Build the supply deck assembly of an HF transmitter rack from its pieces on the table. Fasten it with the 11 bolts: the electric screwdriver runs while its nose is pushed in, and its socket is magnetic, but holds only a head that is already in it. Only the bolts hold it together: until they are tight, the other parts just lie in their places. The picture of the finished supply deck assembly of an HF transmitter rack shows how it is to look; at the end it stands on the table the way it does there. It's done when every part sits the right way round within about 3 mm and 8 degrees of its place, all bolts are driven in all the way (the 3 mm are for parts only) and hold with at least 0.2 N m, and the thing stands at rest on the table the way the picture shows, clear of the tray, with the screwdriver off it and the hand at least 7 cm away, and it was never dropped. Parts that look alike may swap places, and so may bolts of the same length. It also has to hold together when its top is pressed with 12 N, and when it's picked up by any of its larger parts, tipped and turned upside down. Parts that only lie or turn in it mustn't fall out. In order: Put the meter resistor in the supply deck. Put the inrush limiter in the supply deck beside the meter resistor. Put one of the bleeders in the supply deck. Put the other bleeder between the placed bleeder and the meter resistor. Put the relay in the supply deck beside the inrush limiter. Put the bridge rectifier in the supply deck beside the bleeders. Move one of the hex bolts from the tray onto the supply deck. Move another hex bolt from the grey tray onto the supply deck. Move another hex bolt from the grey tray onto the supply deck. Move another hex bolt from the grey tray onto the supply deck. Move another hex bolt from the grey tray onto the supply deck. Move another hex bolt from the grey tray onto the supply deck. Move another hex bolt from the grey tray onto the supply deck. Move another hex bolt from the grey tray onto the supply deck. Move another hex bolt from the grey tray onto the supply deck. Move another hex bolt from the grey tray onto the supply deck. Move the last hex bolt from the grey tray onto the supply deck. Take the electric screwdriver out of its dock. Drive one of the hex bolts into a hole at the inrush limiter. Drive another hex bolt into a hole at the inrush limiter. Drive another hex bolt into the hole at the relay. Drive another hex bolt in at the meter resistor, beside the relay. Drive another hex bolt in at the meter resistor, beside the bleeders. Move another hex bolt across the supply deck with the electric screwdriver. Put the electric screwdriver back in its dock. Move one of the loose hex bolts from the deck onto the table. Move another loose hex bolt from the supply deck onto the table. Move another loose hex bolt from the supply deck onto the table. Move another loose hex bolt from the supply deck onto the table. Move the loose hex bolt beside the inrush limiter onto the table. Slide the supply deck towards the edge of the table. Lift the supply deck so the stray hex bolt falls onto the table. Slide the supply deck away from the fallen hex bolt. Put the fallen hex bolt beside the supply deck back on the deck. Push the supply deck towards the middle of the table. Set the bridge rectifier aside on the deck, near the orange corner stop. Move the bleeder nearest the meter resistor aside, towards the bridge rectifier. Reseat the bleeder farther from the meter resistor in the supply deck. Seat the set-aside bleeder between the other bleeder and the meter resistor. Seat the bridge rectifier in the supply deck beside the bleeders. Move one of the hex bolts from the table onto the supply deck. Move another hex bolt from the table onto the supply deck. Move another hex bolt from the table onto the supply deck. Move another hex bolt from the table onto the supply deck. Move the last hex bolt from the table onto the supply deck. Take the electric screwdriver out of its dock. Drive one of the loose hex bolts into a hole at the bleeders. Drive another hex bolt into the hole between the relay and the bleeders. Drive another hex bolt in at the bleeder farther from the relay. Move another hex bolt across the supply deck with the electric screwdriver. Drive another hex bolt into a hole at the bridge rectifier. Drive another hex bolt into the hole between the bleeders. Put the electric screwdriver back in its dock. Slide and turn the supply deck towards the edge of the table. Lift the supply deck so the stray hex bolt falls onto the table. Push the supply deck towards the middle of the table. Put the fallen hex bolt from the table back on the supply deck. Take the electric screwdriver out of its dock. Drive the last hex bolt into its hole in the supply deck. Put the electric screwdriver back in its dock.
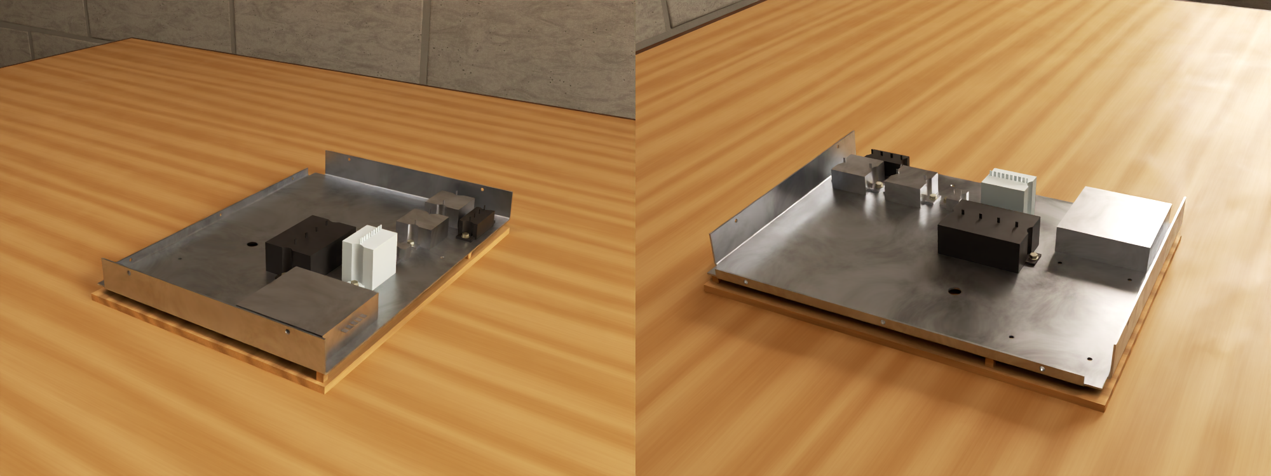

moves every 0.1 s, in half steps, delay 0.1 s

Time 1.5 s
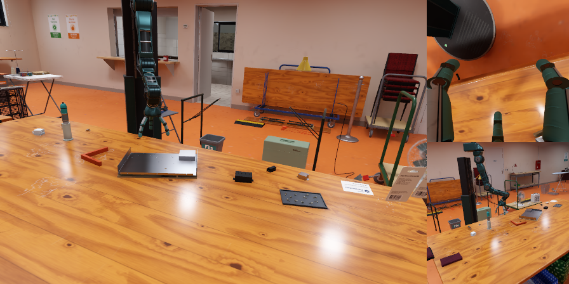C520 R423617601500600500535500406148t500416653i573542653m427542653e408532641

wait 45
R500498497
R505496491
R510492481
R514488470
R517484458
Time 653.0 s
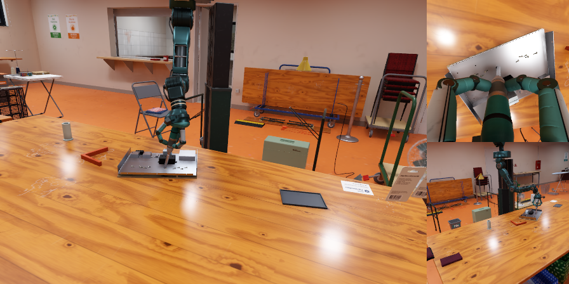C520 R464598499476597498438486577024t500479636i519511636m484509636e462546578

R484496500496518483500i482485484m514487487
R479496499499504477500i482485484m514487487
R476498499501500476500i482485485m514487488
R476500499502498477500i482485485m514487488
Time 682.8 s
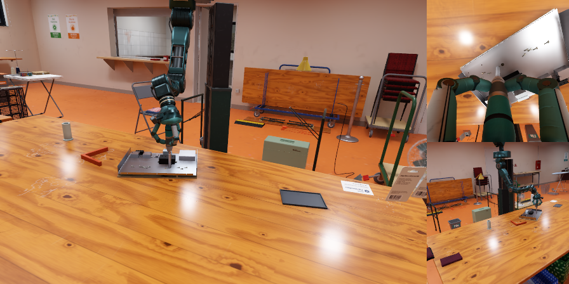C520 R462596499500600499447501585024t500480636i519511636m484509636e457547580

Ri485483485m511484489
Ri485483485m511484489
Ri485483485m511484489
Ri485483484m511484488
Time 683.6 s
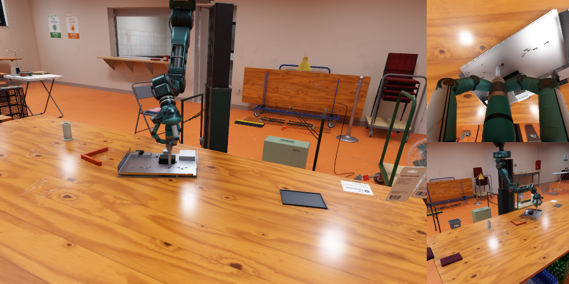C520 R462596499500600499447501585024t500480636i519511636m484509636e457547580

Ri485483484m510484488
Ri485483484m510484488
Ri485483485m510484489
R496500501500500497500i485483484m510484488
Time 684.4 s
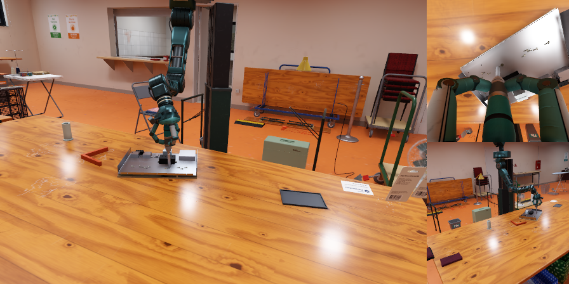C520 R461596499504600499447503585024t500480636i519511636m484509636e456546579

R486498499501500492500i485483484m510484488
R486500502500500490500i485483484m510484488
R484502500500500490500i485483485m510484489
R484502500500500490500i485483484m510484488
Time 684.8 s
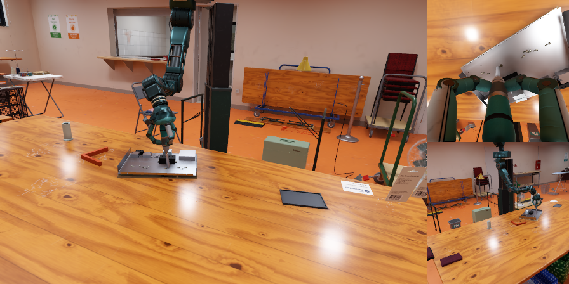C520 R458596498511599499447506585024t500480636i519511636m484509636e453546578

R484502500501500489500i485483484m510484488
R486502502501500489500i485483484m510484488
R486500502502500490500i485483484m510484488
R487500500501500492500i485483484m510484488
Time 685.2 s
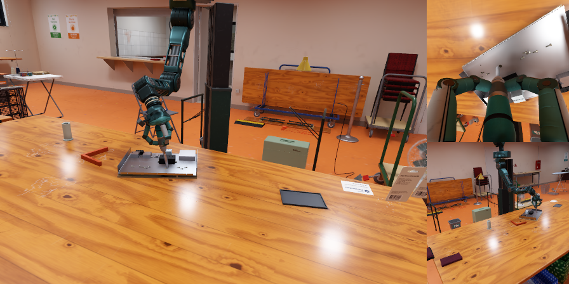C520 R455597498519598499448511585024t500480636i519511636m484509636e450545578

R490500498499500493500i485483485m510484489
R490500498501500494500i485483485m510484489
R492500499501500494500i485483484m510484488
R493500498501500494500i485483485m510484489
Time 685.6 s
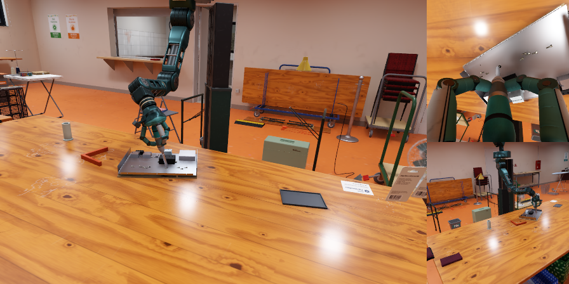C520 R453597498524597500448513585024t500480636i519511636m484509636e448544576

Ri485483485m510484489
R497498500i485483484m510484488
Ri485483484m510484488
R498498501i485483484m510484488
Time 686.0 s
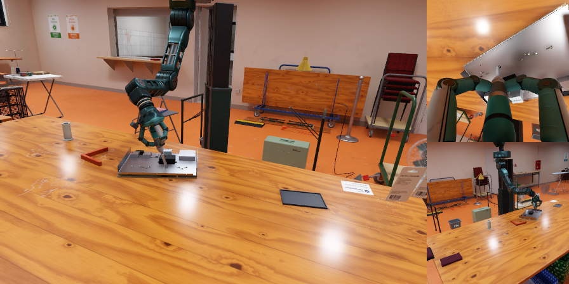C520 R452597498527596500449514585024t500480636i519511636m484509636e447543576

R498496501i485483484m510484488
R496496501i485483485m510484489
R492496499i485483485m510484489
R490496500i485483484m510484488
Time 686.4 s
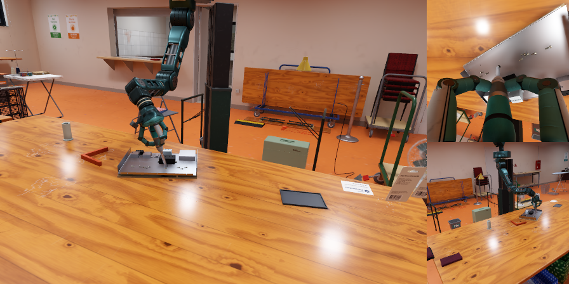C520 R452597498527596500449514585024t500480636i519511636m484509636e447543576

R490498500i485483484m510484488
R490500500i485483484m510484488
R492502499i485483484m510484488
R493504501i485483484m510484488
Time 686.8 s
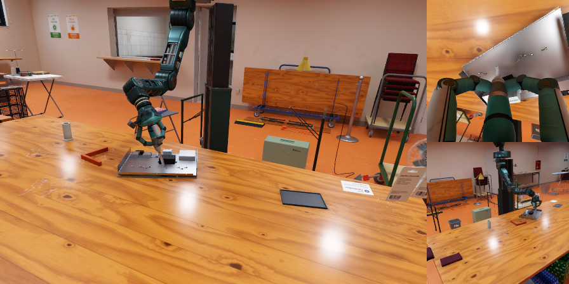C520 R450597498527596500449514585024t500480636i519511636m484509636e446543575

R496504501i484483484m510484488
R498504501i484483484m510484488
R498504501i484483484m510484488
Ri484483484m510484488
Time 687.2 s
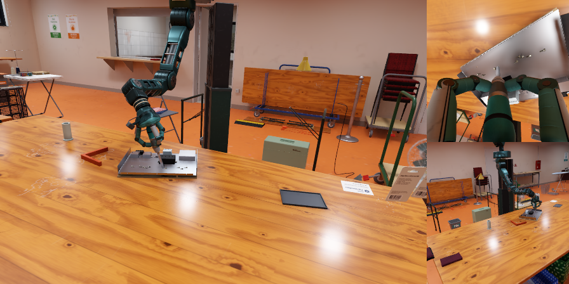C520 R449598498527596500449514585024t500480636i519511636m484509636e445542575

Ri484483484m510484488
Ri484483484m510484488
Ri484483484m510484488
Ri484483484m510484488
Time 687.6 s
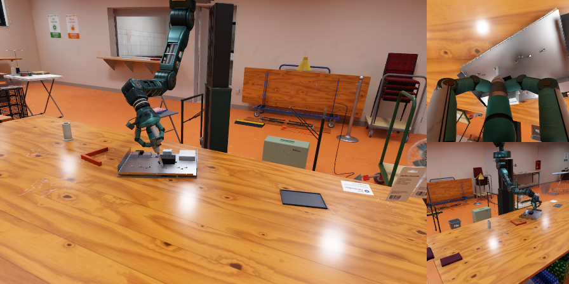C520 R449598498527596500449514585024t500480636i519511636m484509636e445542575

Rt500514491i484483484m510484489
Ri484483484m510484489
Ri484483484m510484488
Rt500515490i484483484m510484488
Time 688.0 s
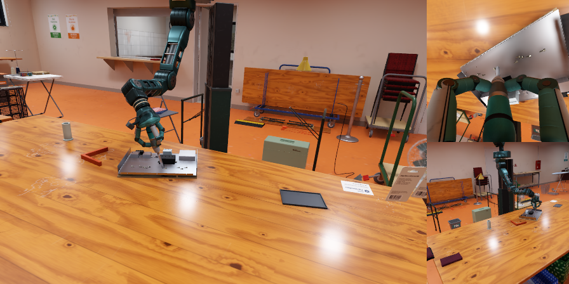C520 R448598498527596500449514585024t500480636i519511636m484509636e445542575

Ri484483484m510484488
Rt500514491i484483484m510484489
Ri484483484m510484489
Ri484483484m510484489
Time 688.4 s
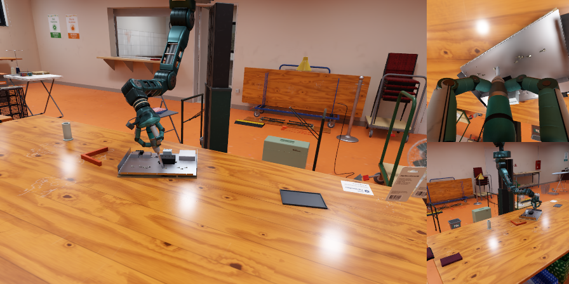C520 R448598498527596500449514585024t500480636i519511636m484509636e445543575

Rt500515490i484483484m510484488
Ri484483484m510484488
R501500502t500514491i484483484m510484489
R501498502i484483484m510484489
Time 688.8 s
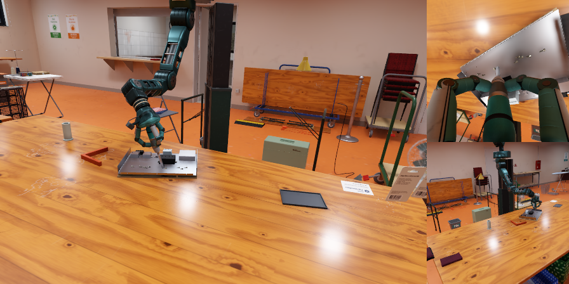C520 R448598498527596500449514585024t500480636i519511636m484509636e445543575

R504496502t500515490i484483484m510484489
R506496501i484483484m510484489
R507496499i484483484m510484489
R507496499i484483484m510484489
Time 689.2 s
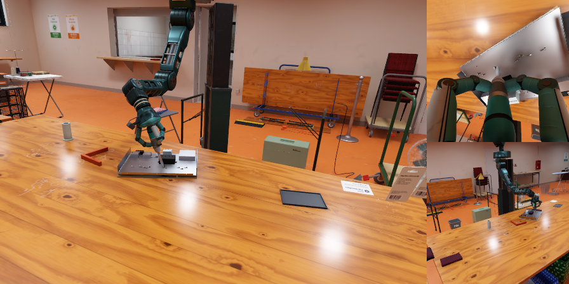C520 R449598498527596500449514585024t500480636i519511636m484509636e446543576

R507498499i484483484m510484489
R506500501i484483484m510484489
R506500501i484483484m510484489
R506498501i484483484m510484489
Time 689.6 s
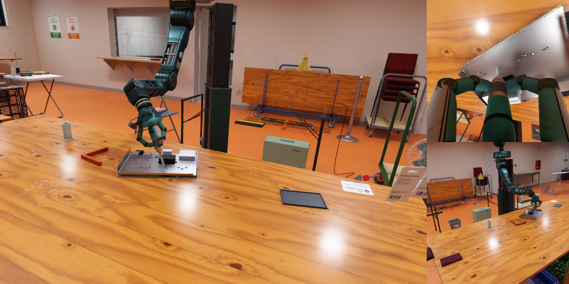C520 R450598498527596500449514585024t500480636i519511636m484509636e446543576

R506498501i484483484m510484489
Ri484483484m510484489
R503498500i484483484m510484489
R504498502i484483484m510484489
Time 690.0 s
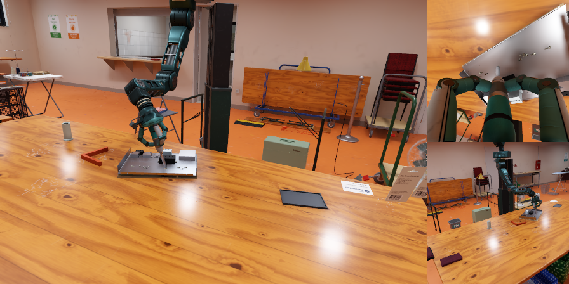C520 R451597498527596500449514585024t500480636i519511636m484509636e447543576

R504498502i484483484m510484489
R504498502i484483484m510484488
R503498500494480499500i484483484m510484488
R503500500489456499500i484483484m510484488
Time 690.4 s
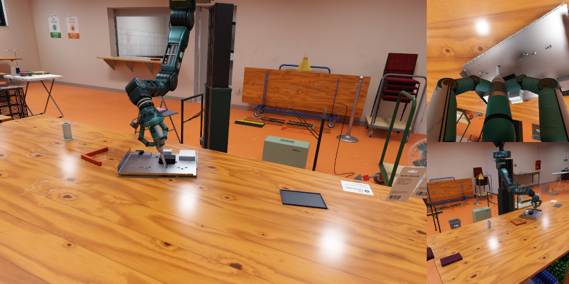C520 R452597498527596500449514585024t500480636i519511636m484509636e447544576

R500500500486444499500i484483484m510484488
R500498500486444499500i484483484m510484489
R500496500496478498500i484483484m510484489
R500496500509526498500i484483484m510484489
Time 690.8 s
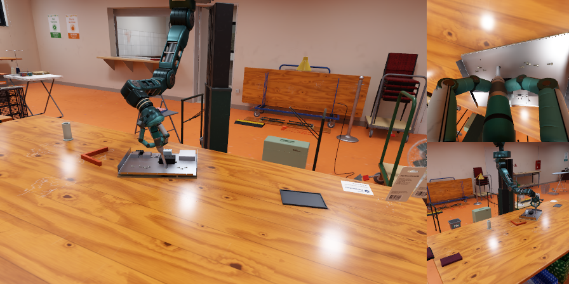C520 R452597498526596500423521560024t500480636i519511636m484509636e444540571

R500498503514554498500i484483484m510484489
R501498504516558500500i484483484m510484489
R507498502509540508500i484483484m510484489
R516498500504518517500i484483484m510484488
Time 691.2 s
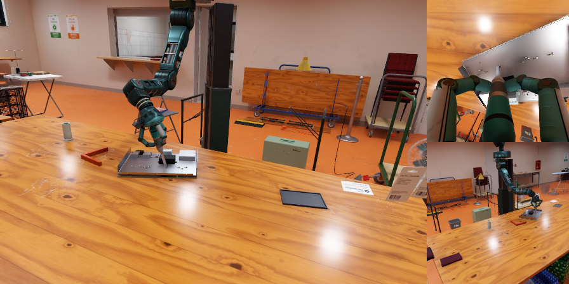C520 R452597498527596500443516580024t500480636i519511636m484509636e446543575

R523498499501504523500i484483484m510484488
R527498501499500524500i484483484m510484489
R525498502498500525500i484483484m510484489
R523500502498500523500i484483484m510484489
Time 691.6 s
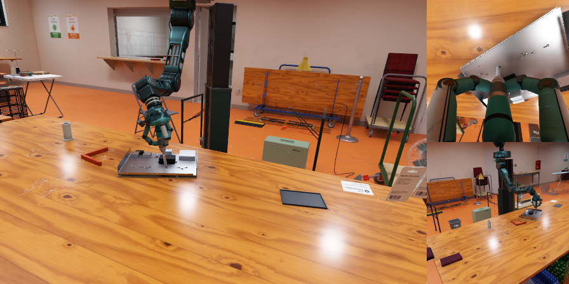C520 R456597498513599500448507585024t500480636i519511636m484509636e452545578

R516502500500500516500i484483484m510484489
R508502501i484483484m510484489
Ri484483484m510484489
Ri484483484m510484489
